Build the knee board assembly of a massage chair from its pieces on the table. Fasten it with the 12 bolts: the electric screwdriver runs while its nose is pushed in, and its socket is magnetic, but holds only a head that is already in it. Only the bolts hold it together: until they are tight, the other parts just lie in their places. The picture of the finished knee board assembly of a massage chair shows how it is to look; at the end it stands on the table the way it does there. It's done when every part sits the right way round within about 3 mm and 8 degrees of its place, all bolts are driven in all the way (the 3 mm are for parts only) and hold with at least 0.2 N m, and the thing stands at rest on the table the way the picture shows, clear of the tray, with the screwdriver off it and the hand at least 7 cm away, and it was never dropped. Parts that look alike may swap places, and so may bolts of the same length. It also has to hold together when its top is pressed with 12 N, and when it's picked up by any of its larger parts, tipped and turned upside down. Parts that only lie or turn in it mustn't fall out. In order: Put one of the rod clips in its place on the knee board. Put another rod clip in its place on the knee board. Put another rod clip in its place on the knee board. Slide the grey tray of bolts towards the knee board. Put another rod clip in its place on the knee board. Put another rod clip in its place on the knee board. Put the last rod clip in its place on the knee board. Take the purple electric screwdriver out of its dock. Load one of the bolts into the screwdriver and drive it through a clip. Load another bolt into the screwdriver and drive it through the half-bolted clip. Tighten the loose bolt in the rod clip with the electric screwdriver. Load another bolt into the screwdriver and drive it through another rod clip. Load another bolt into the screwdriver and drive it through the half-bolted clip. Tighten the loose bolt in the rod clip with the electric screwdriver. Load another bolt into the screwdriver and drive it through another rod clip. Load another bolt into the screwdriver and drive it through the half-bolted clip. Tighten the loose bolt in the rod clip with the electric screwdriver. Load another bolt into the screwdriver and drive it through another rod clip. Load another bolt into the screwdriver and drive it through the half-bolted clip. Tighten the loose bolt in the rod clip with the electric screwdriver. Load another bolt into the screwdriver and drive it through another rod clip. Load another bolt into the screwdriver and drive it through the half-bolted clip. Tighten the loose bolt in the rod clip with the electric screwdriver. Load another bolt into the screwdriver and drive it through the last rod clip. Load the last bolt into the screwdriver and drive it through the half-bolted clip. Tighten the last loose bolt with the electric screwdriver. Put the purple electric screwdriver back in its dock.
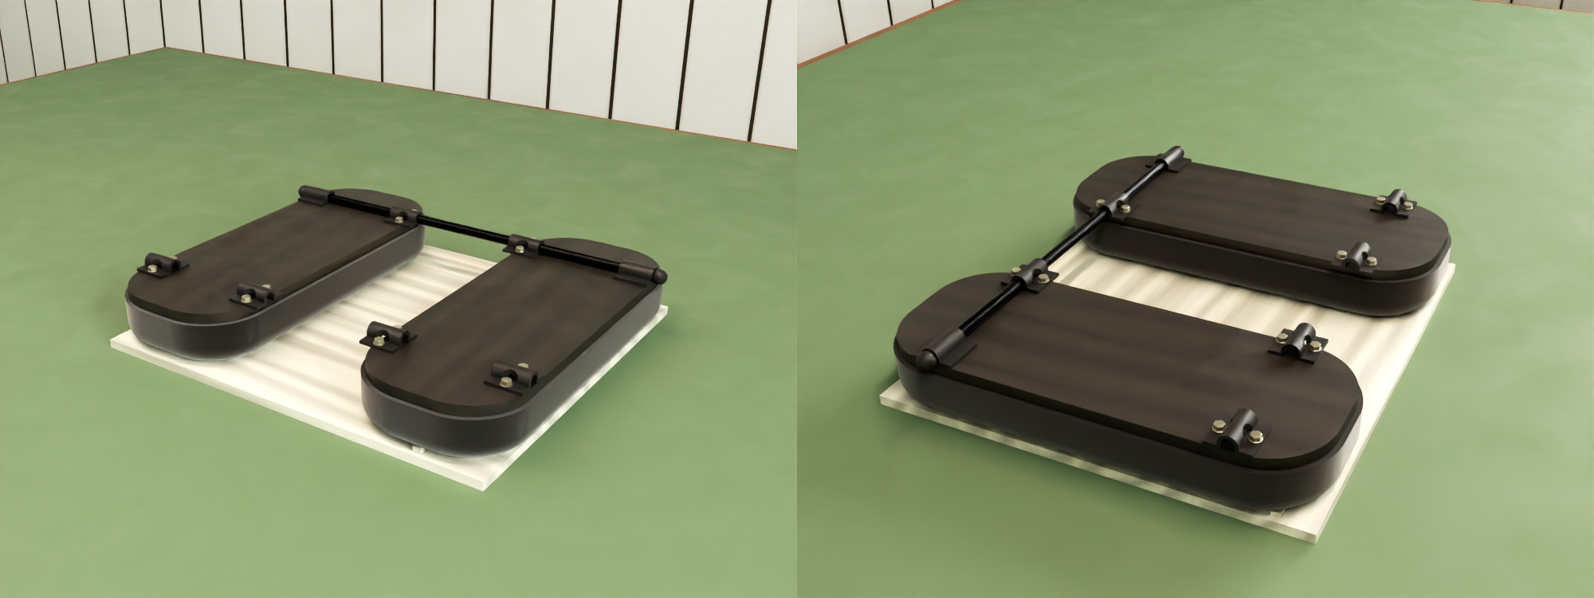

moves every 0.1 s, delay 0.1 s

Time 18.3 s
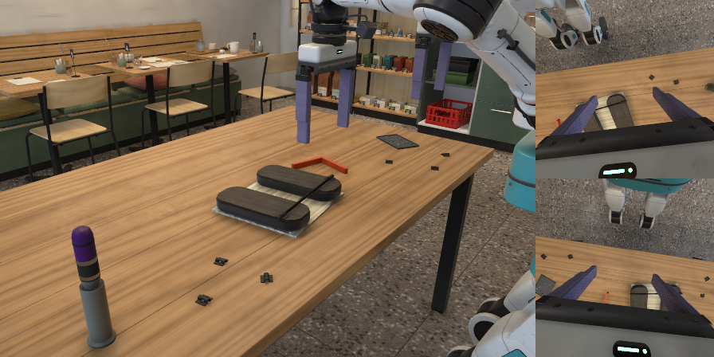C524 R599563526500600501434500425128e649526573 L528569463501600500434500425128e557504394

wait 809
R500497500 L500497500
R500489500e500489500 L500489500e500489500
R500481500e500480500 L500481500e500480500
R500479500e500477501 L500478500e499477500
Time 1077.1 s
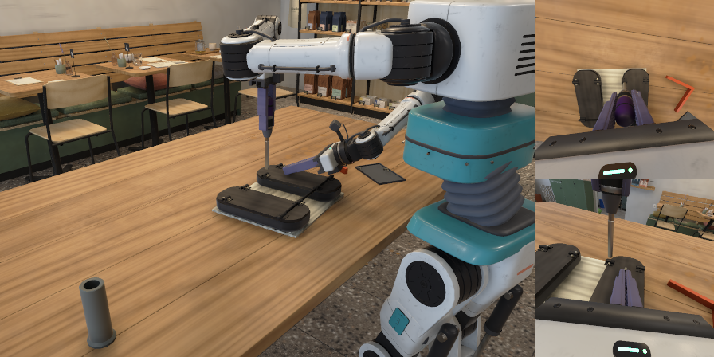C524 R512628556419544539544500590002e621568571 L497593551499600501542500591032e486533478

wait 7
L500499500
L503495501500498500500
L507490502500496500500
L514488504500492500500
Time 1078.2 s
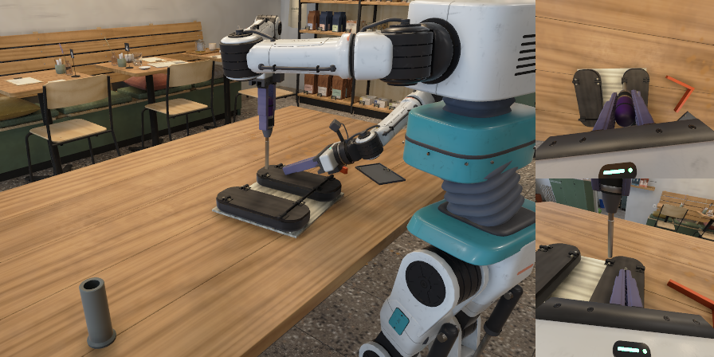C524 R512628556419544539544500590002e621568571 L498593551499600501541500591032e486533478

L519490506500488500500
L521492507500487500500
L521494507500488500500
L519496506500489500500
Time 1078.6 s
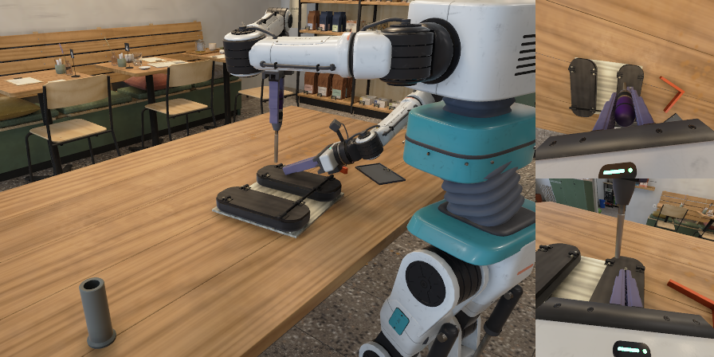C524 R512628556419544539544500590002e621568571 L507588554499600500525500597032e489532483

L516498506500491500500
L511502504500495500500
L506506503500498499500
L502505501500499499500
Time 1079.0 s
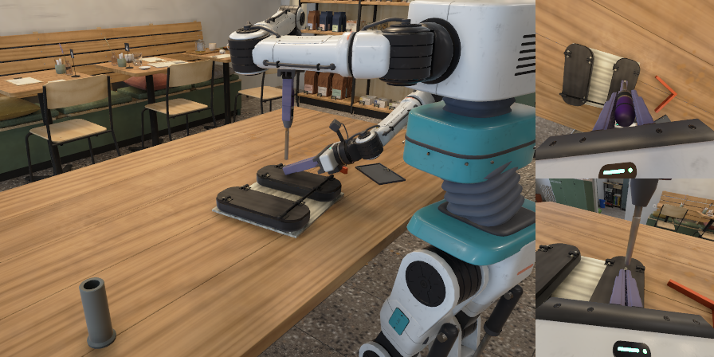C524 R512628556419544539544500590002e621568571 L513588556498600500514500599032e490532486

hold
hold
hold
hold
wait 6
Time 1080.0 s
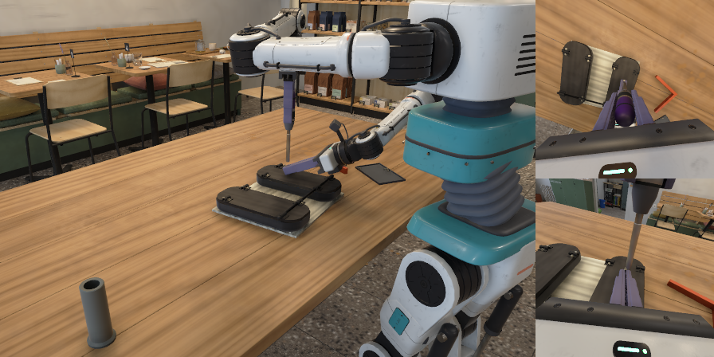C524 R512628556419544539544500590002e621568571 L513589556499600500513500599032e490533486

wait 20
L498500501
L495502501
L495504501
L496504500
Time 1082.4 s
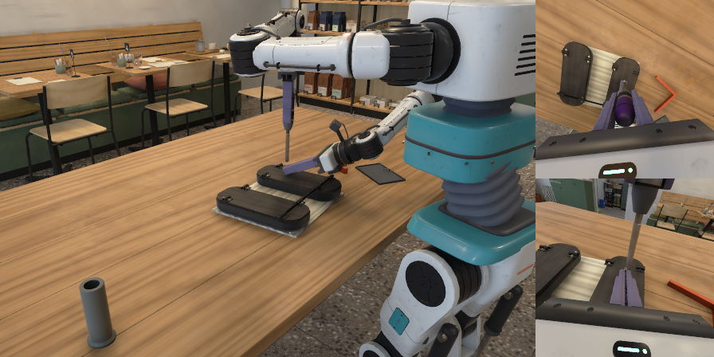C524 R512628556419544539544500590002e621568571 L512590556499600500513500599032e490533486

L498504500500500501500
L499503501
L500503501
hold
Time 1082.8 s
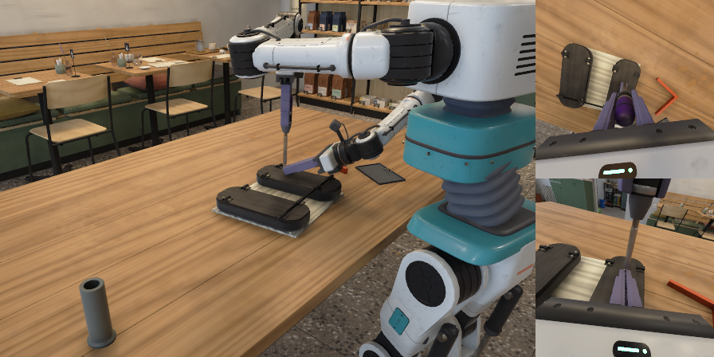C524 R512628556419544539544500590002e621568571 L511592557498600500513500599032e490534486

L499501500
L497501500
hold
L500501499e499497499
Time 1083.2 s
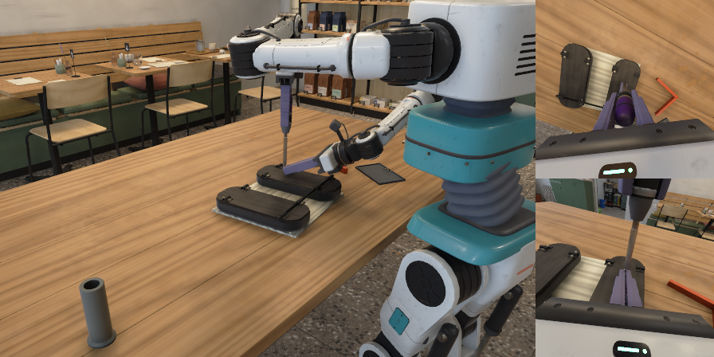C524 R512628556419544539544500590002e621568571 L511592557498600500513500599032e490534486

L502501498
L502502498
L502502499499497499500
L501500502499493499500
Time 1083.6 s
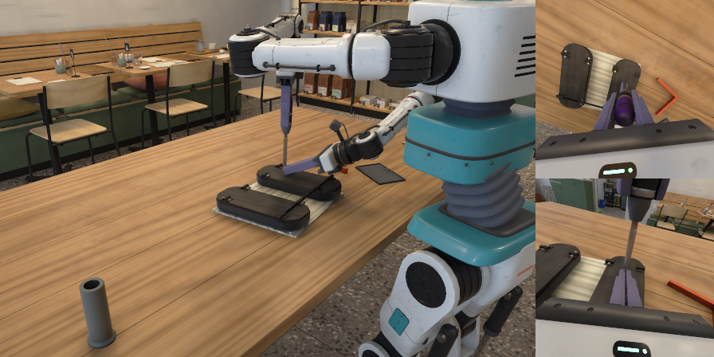C524 R512628556419544539544500590002e621568571 L511593556498600501513500599032e490533485

L501499503500491500500
L501499504500490499500
L500499503501495499500
L499499502501505499500
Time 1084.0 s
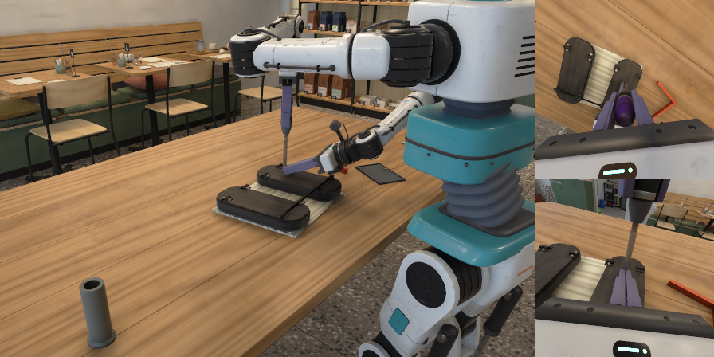C524 R512628556419544539544500590001e621568571 L511593557498600498500502600032e491533487

L498499501502513499500
L497499500502516500500
L499499500501516500500
L500499501501513501500
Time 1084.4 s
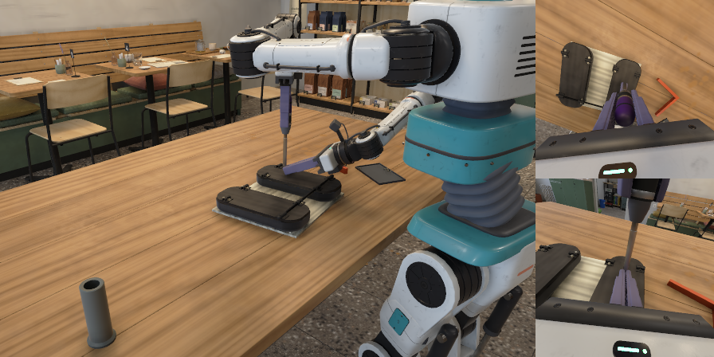C524 R512628556419544539544500590002e621568571 L511593556499600500519501598032e490534486

L501500501501503501500
L501500501501492500500
L500500501501491500500
hold
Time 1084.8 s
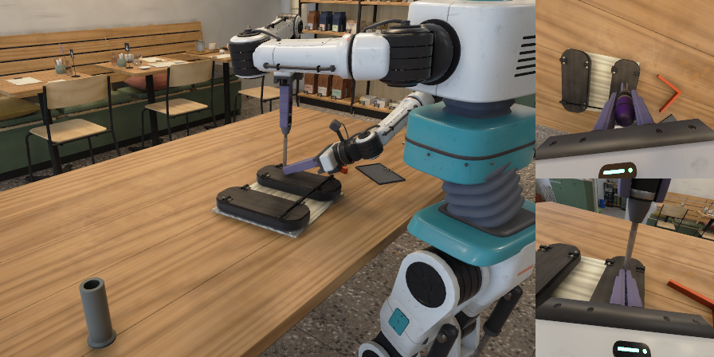C524 R512628556419544539544500590002e621568571 L511593556498600500519501598032e490534486

L500500501501499500500
hold
hold
hold
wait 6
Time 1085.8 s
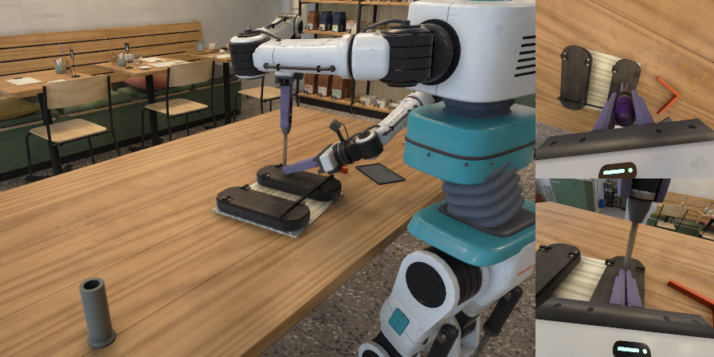C524 R512628556419544539544500590002e621568571 L511593556498600500517501599032e490534486

hold
R501504500500500498514
R501504500500500498507
hold
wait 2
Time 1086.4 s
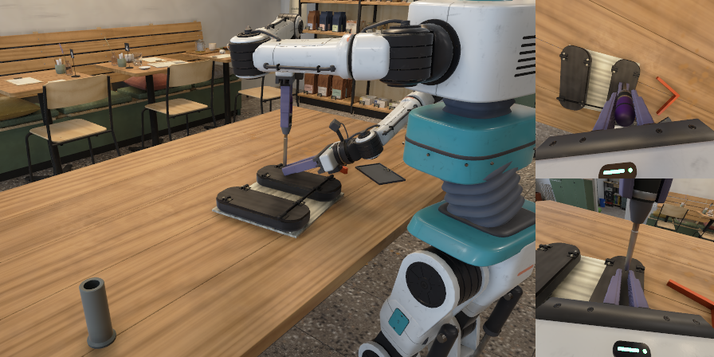C524 R512628556419544539543499590016e621568571 L511593557498600500517500599032e490534486

hold
hold
hold
hold
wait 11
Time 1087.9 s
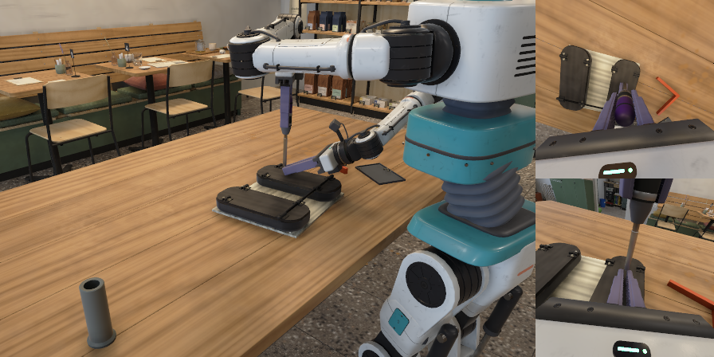C524 R512628556419544539543499590007e621568571 L511593557498600500517500599032e490534486

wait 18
L499495500
L498488499
L489487497
L477494492e494494488
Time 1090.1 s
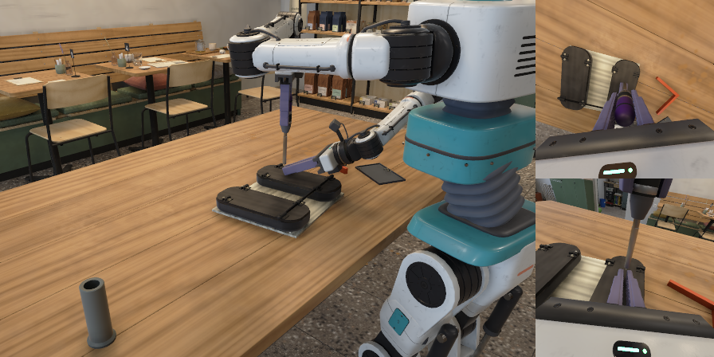C524 R512628556419544539543499590007e621568571 L510590556498600501517500599032e489532485

R501504500499501499500e499499500 L471501490
L474506491e493500486
L482509494
L489507498
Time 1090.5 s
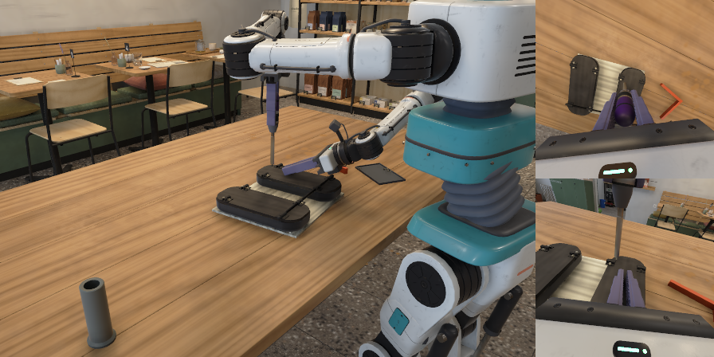C524 R512628556419544539544499590007e621568571 L499591552498600500517500599032e487532479

R502504501 L495507498
hold
hold
hold
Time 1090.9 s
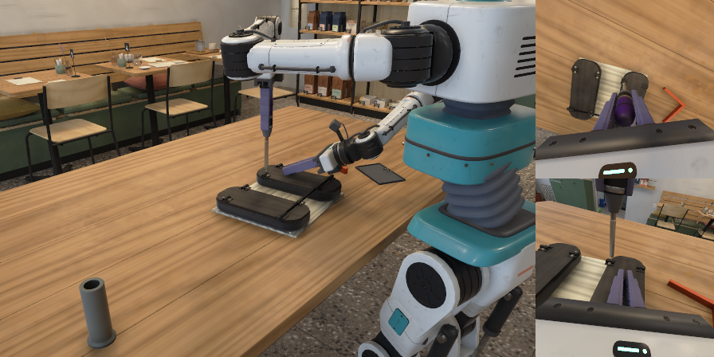C524 R512628556419544539544499590007e621568571 L497593552498600500517500599032e486533478

hold
hold
hold
hold
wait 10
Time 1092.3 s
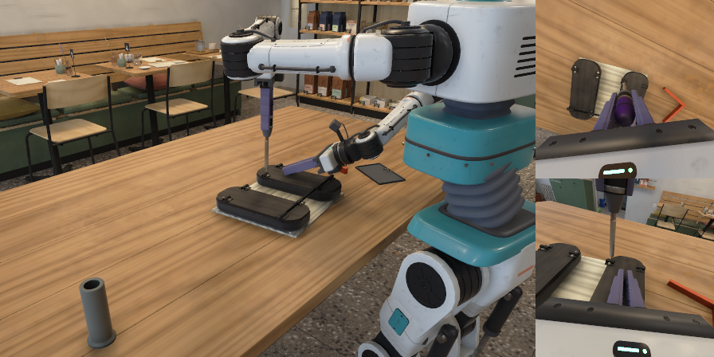C524 R512628556419544539544499590007e621568571 L497593552498600500517500599032e487533478

hold
hold
hold
hold
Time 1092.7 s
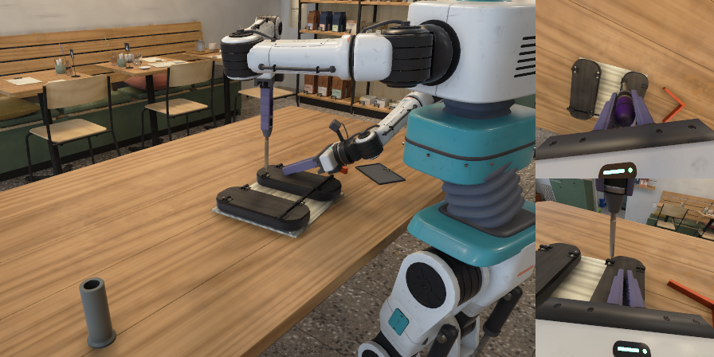C524 R512628556419544539544499590007e621568571 L497593552498600500517500599032e487533478

hold
hold
hold
hold
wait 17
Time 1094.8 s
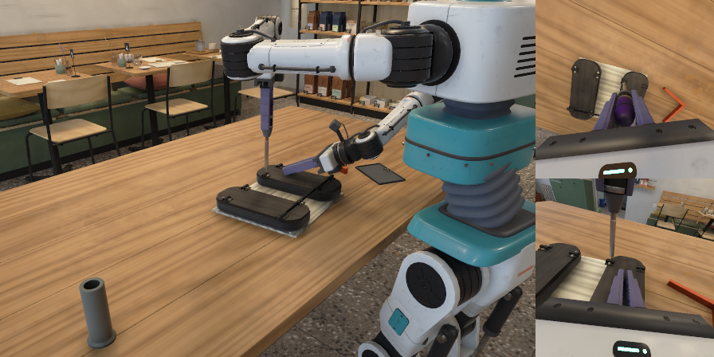C524 R512628556419544539544499590007e621568571 L497593552498600500517500599032e487533478

hold
L498501501
L494503502
L492504503
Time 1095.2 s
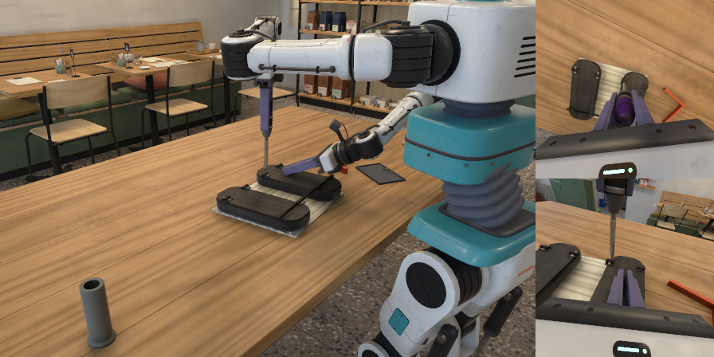C524 R512628556419544539544499590007e621568571 L496594552498600500517500599032e487533478

L493505503
L496506502
L499504501
L500502500
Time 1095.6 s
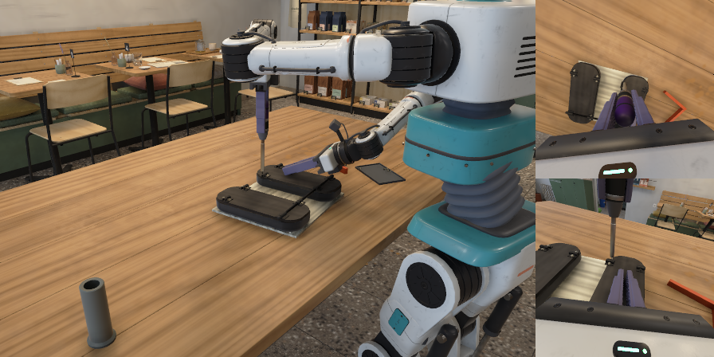C524 R512628556419544539544499590007e621568571 L494596553498600500517500599032e487534479

L500501500
L500502500
L500503500
hold
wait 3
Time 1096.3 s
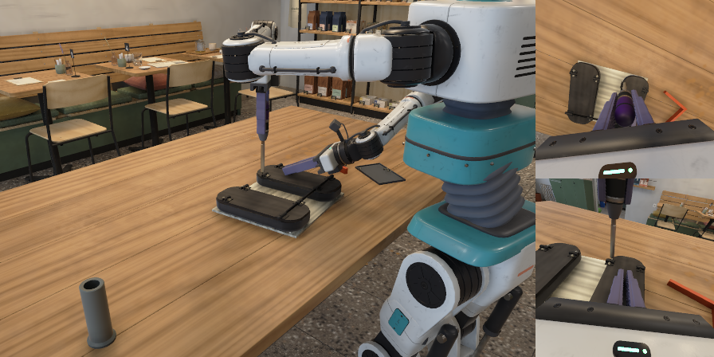C524 R512628556419544539544499590007e621568571 L495596553498600500517500599032e487534479

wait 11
L500500500
L500498500
L499498500
L499498499
L500499499
L501501500
hold
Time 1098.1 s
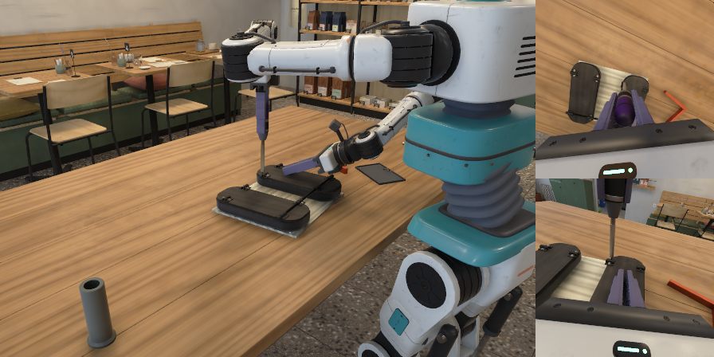C524 R512628556419544539544499590007e621568571 L495596553498600501517500599032e487534479

L500502500
L499502500
L499503500
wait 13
L499502500
L499500500
L499498500
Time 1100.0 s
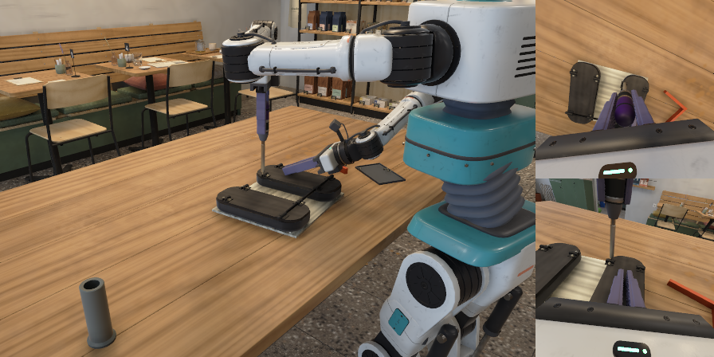C524 R512628556419544539544499590007e621568571 L495596553498600500517500599032e487535479

L499497500
L499497500
L500499500
L500501500
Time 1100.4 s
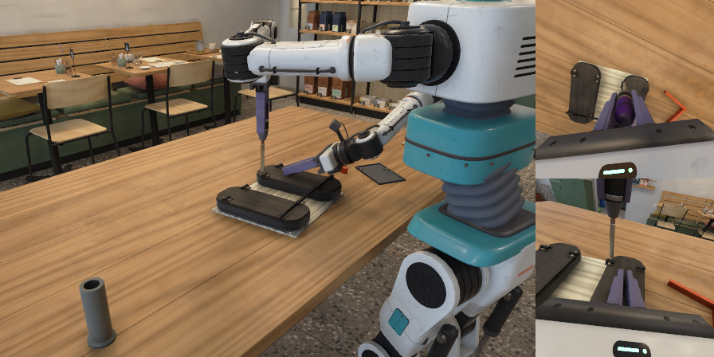C524 R512628556419544539544499590007e621568571 L494596553498600500517500599032e487534478

L500502500
L500502500
L500502500
hold
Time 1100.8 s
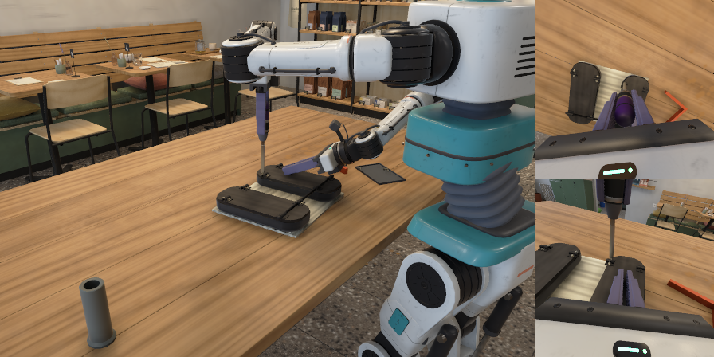C524 R512628556419544539544499590007e621568571 L495597553498600500517500599032e487535478

hold
hold
hold
hold
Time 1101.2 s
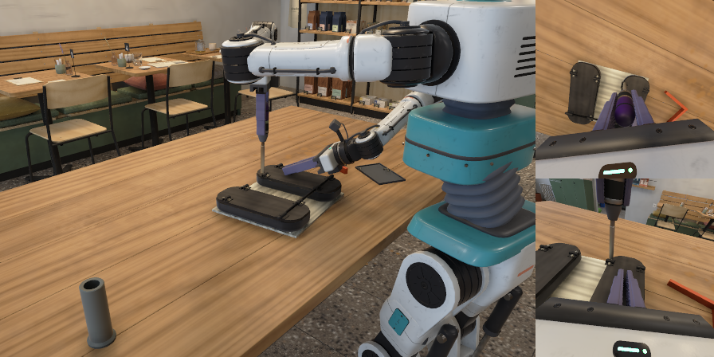C524 R512628556419544539544499590007e621568571 L495597553498600500517500599032e487535478

hold
L500500501
hold
hold
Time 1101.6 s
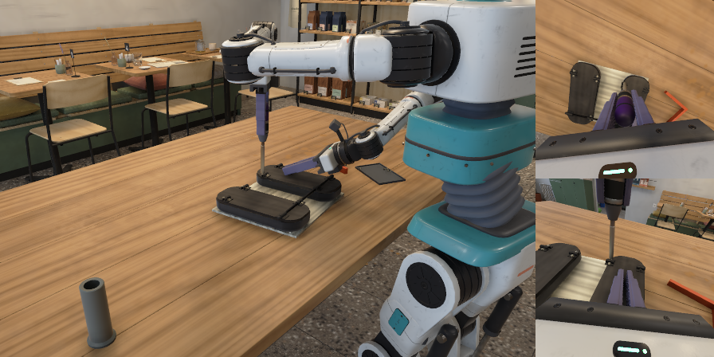C524 R512628556419544539544499590007e621568571 L495597553498600500517500599032e487535478

hold
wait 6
L500500501
L500501501
L501502500
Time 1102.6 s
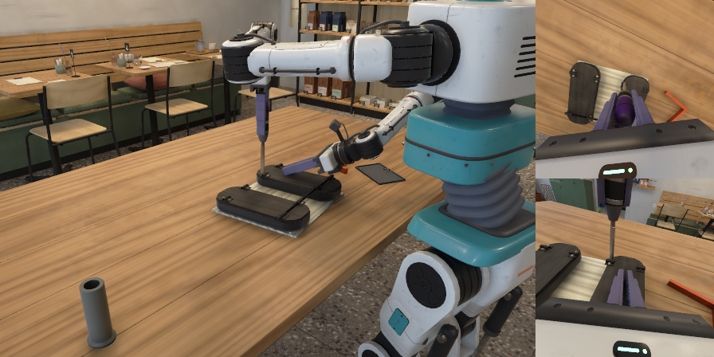C524 R512628556419544539544499590007e621568571 L495597553498600500517500599032e487535479

L500502499
L498501497
L497501498
L498501501
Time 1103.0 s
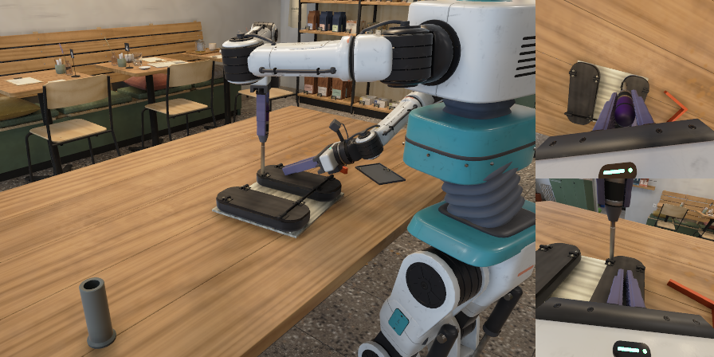C524 R512628556419544539544499590007e621568571 L494598552498600501517499599032e486535478

L499501503
L500501504
L501501503
L502501501
